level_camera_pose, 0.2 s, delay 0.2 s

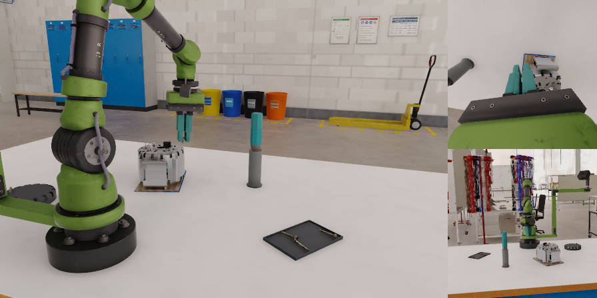R -108 214 916, -5 100 -2, -96 -6 -28, 8. Camera 383, 0 26 97, 100 -1 0
R473553479495600498404494472008

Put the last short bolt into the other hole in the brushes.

R460557496497597522401499487000
